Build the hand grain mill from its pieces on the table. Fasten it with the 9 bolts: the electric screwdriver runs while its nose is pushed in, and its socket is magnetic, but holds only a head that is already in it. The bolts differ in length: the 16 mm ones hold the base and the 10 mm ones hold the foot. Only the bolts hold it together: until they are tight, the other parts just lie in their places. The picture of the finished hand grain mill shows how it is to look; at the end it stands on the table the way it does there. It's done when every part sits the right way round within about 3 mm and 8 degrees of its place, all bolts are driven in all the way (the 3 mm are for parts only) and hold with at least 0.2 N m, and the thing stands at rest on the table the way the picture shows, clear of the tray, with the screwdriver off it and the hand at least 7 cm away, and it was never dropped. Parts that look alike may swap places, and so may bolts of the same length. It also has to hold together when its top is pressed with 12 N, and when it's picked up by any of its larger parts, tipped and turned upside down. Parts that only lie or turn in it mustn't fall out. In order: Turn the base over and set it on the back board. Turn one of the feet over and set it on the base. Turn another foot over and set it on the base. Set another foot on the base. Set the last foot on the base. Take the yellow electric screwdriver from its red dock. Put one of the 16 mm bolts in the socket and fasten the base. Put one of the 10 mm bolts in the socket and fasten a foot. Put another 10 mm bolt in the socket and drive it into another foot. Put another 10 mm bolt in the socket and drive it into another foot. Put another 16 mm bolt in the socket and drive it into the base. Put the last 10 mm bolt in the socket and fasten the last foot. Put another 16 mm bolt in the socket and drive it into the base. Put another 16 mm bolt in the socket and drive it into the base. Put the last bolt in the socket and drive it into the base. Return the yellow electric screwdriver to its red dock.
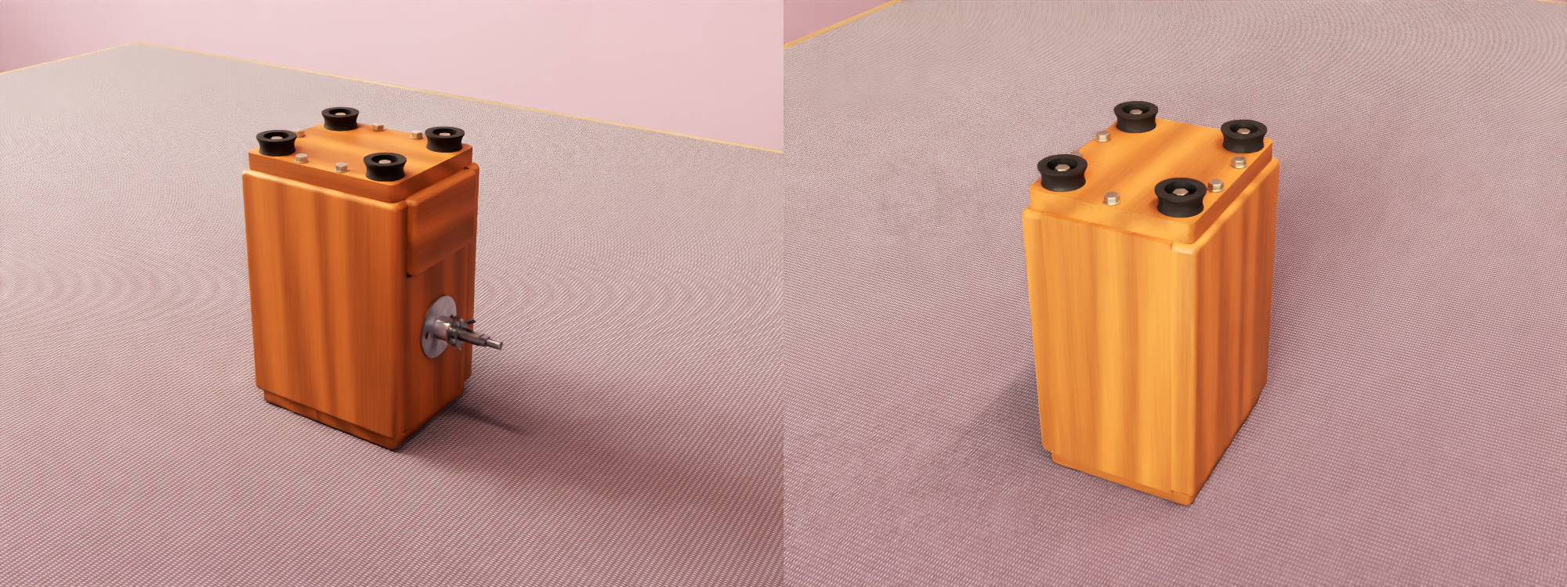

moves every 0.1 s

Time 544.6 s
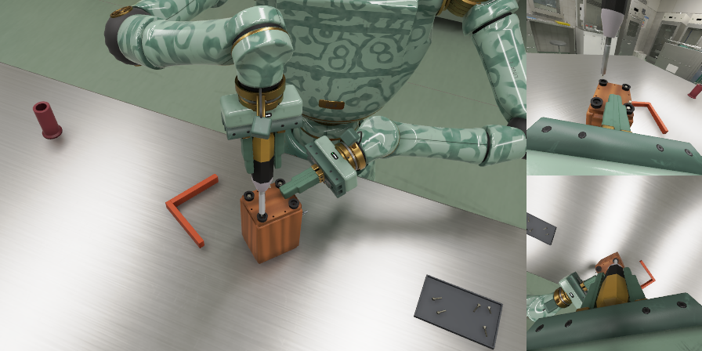C551 R501658384502599487403499477034e446631433 L509694398413522456456502590000e629682422

hold
hold
hold
hold
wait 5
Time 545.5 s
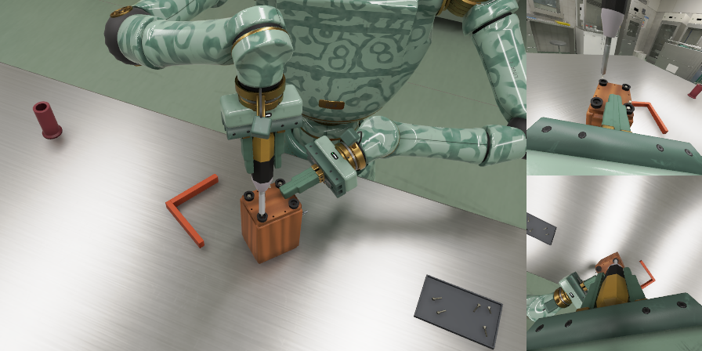C551 R501658384502599487403499477034e446631433 L509694398413522456456502590000e629682422

hold
hold
hold
hold
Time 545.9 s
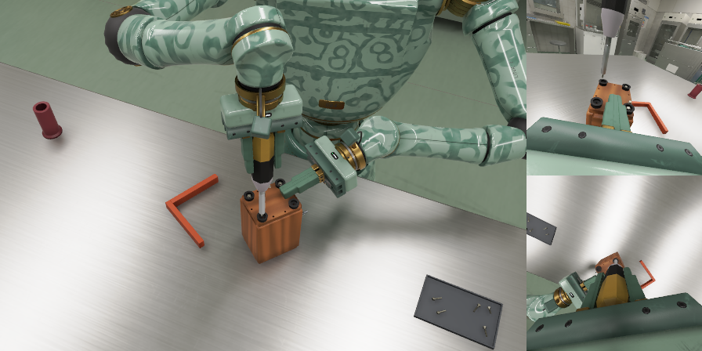C551 R501657384502599487403499477034e446631433 L509694398413522456456502590000e629682422

hold
hold
hold
hold
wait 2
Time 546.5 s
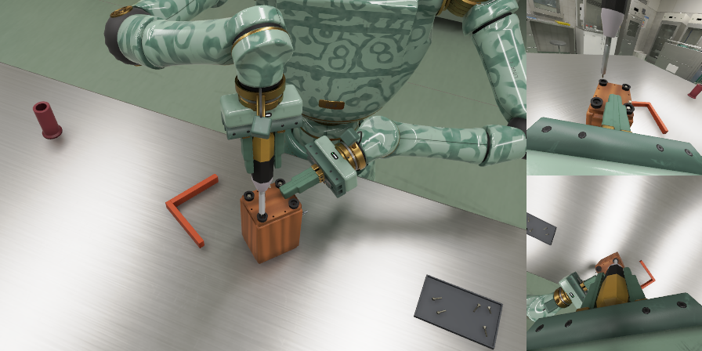C551 R501657384502599487403499477034e446631433 L509694398413522456456502590000e629682422

hold
hold
hold
hold
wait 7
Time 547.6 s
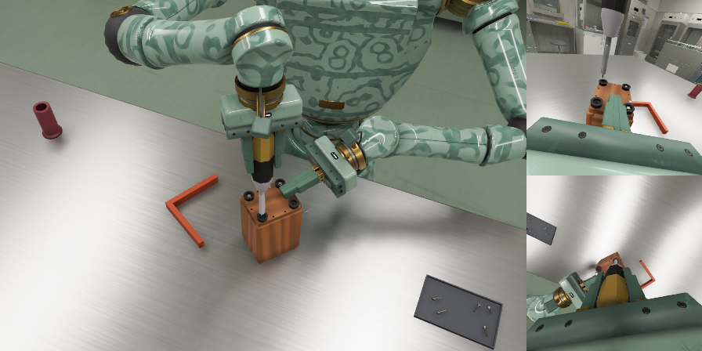C551 R501657384502599487403499477034e446631433 L509694398413522456456502590000e629682422

hold
hold
hold
hold
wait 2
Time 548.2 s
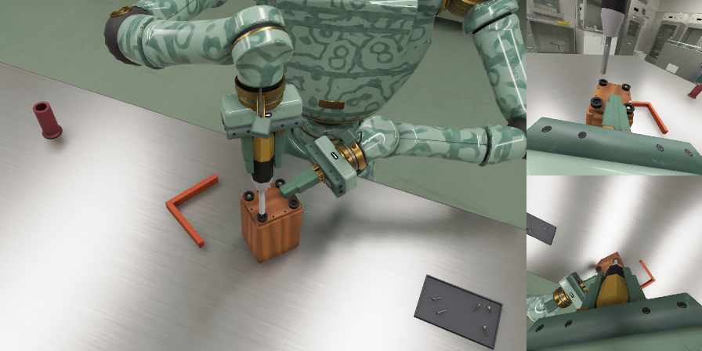C551 R501657384502599487403499477034e446631433 L509694398413522456456502590000e629682422

hold
hold
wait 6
R500500500
R500502502
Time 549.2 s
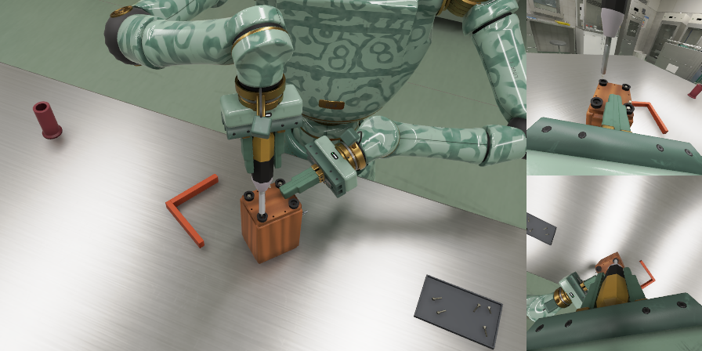C551 R501658384502599487403499477034e446631433 L509694398413522456456502590000e629682422

R499504502
R499505501
R499504500
R500503500
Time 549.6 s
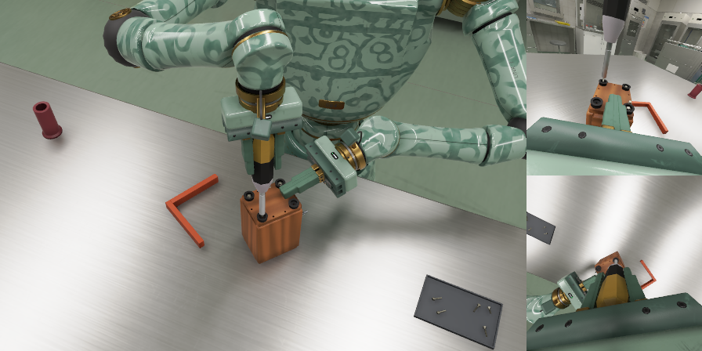C551 R501660385502599487403499477034e446632433 L509694398413522456456502590000e629682422

R500502500
R499502499
R499502499
hold
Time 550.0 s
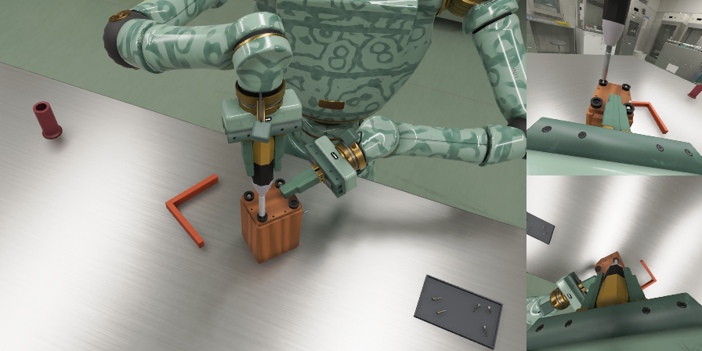C551 R501661385502599487403499477034e445633433 L509694398413522456456502590000e629682422

hold
R499500499
hold
hold
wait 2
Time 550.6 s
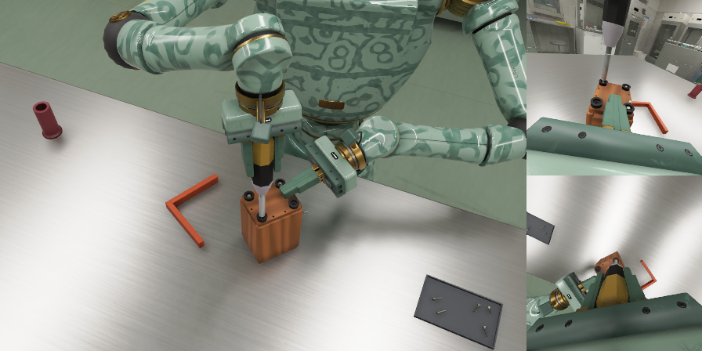C551 R500661385502599487403499477034e445633433 L509694398413522456456502590000e629682422

hold
hold
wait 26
R499499498
R499500498
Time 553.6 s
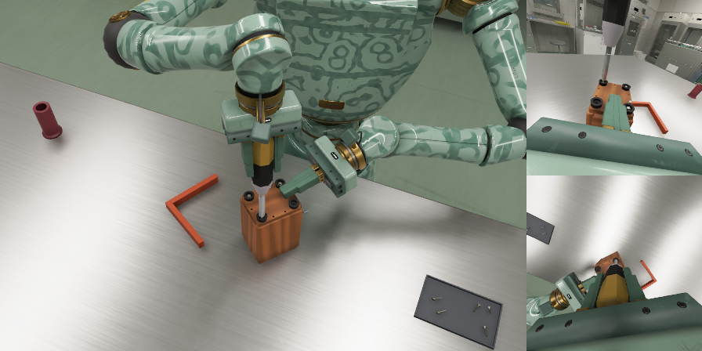C551 R500661385502599487403499477034e445633433 L509694398413522456456502590000e629682422

hold
R500501499
hold
R500501499
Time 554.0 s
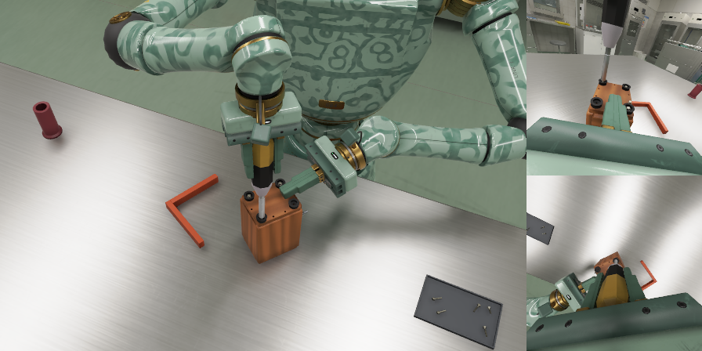C551 R500661384502599487403498477034e446634433 L509694398413522456456502590000e629682422

hold
R499501500
hold
hold
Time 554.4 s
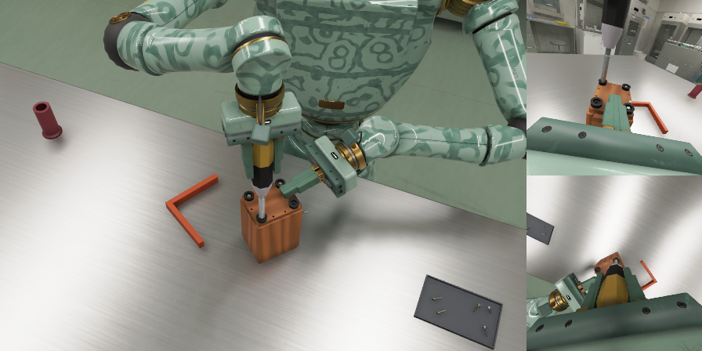C551 R500662384502599487403499477034e445634433 L509694398413522456456502590000e629682422

hold
hold
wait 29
R500500500
R500501501
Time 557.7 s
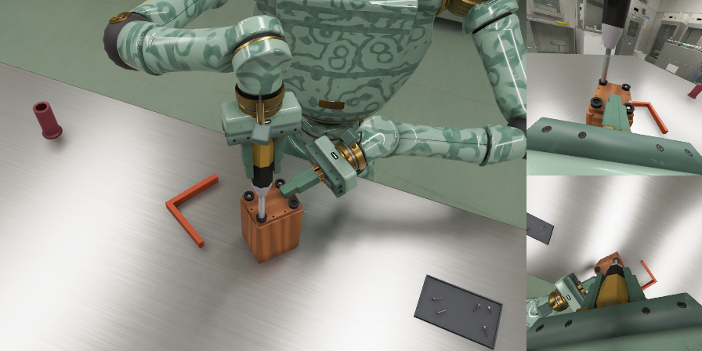C551 R500662385501599487403498477034e445634433 L509694398413522456456502590000e629682422

R500501501
R500501501
R501500499
R500500499
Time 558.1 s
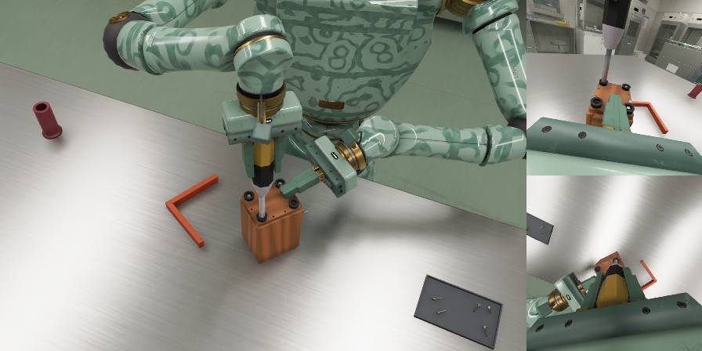C551 R501662385501599487403498477034e445634433 L509694398413522456456502590000e629682422

R499500500
R498500500
R499500499
R500500498
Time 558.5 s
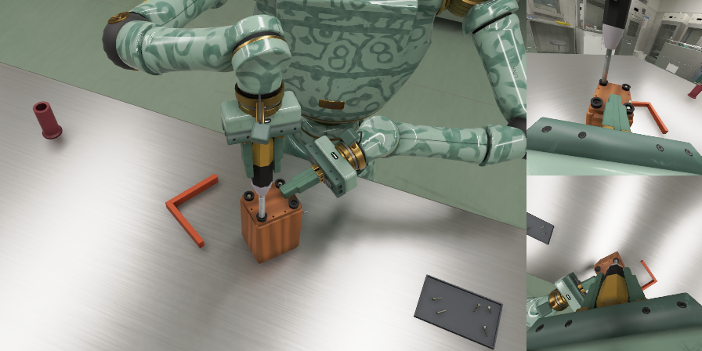C551 R500662385502599487403499477034e445634434 L509694398413522456456502590000e629682422

hold
hold
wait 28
Re501504499
hold
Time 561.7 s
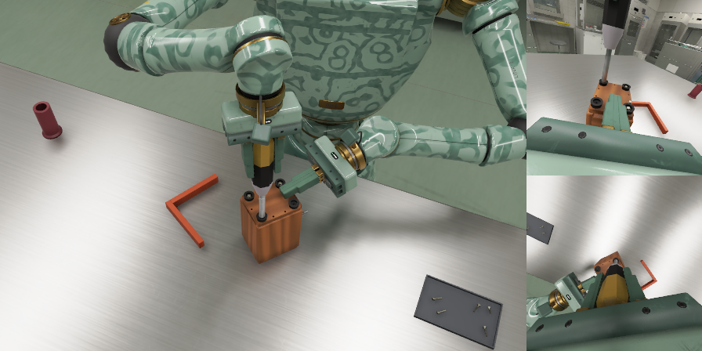C551 R501662385501599487403498477034e445634433 L509694398413522456456502590000e629682422

R499502499
R499503499
R499504499
hold
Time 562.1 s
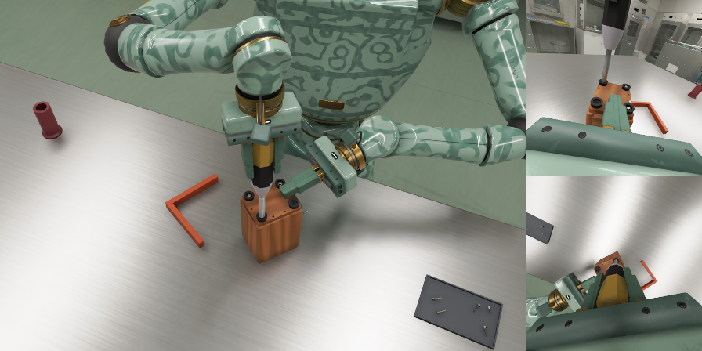C551 R500662385502599487403499477034e445635433 L509694398413522456456502590000e629682422

R499504499
R499504499
hold
hold
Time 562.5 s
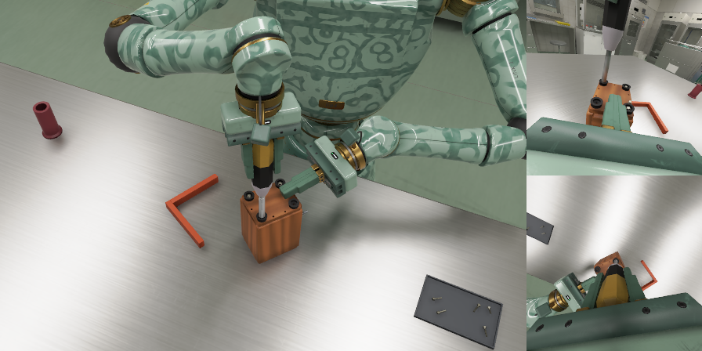C551 R500662385502599487403499477034e445635433 L509694398413522456456502590000e629682422

R500504499
hold
hold
hold
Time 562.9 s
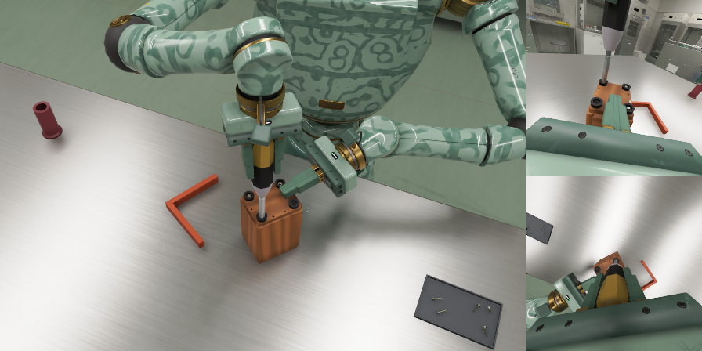C551 R501663385501599487403498477034e445635433 L509694398413522456456502590000e629682422

R499504499
hold
hold
hold
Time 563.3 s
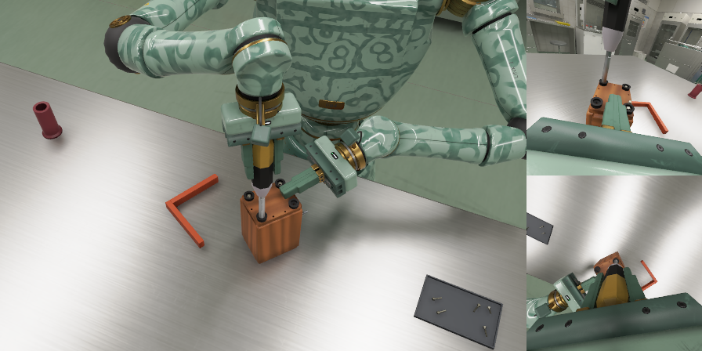C551 R500663385502599487403498477034e445636433 L509694398413522456456502590000e629682422

R500504499
hold
hold
R499504499
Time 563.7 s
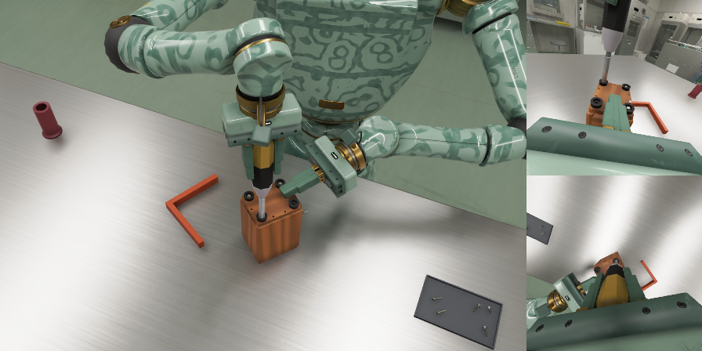C551 R501663385501599487403498477034e445636433 L509694398413522456456502590000e629682422

hold
hold
hold
hold
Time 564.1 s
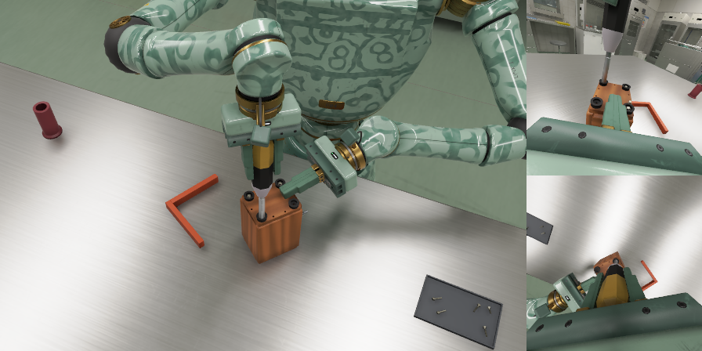C551 R500663385502599487403498477034e445636433 L509694398413522456456502590000e629682422

R500504499
hold
R500504498
R499504498
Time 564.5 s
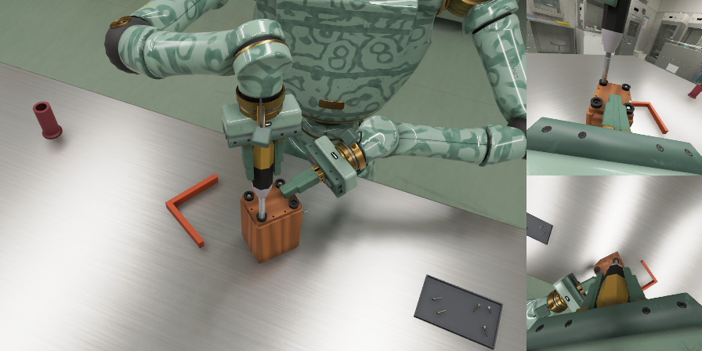C551 R501663385501599487403498477034e445636433 L509694398413522456456502590000e629682422

hold
hold
hold
hold
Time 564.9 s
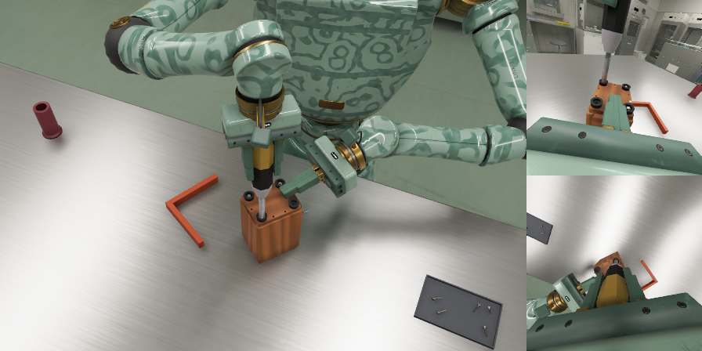C551 R500663385502599487403499477034e445636433 L509694398413522456456502590000e629682422

hold
hold
hold
hold
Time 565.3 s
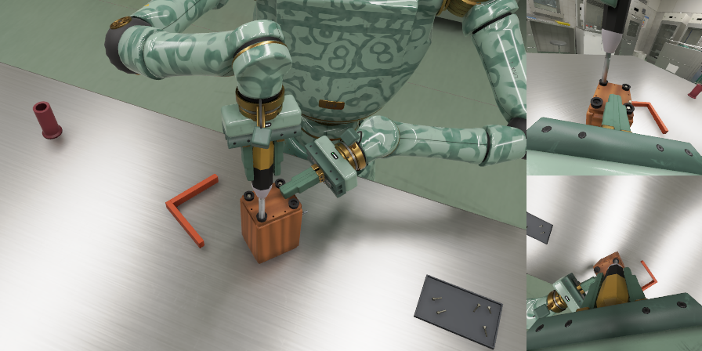C551 R500663385501599487403498476034e445636433 L509694398413522456456502590000e629682422

hold
hold
hold
hold
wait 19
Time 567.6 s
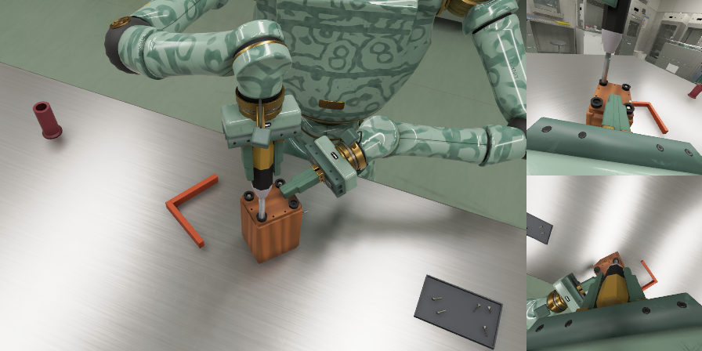C551 R500663385502599487403499477034e445636433 L509694398413522456456502590000e629682422

hold
hold
hold
hold
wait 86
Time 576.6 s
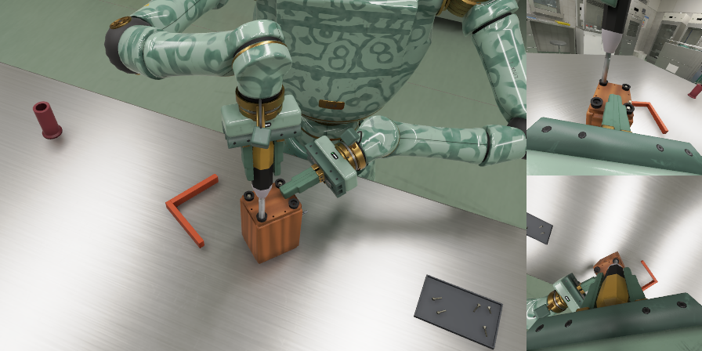C551 R500663385502599487403499477034e445636433 L509694398413522456456502590000e629682422

hold
hold
hold
hold
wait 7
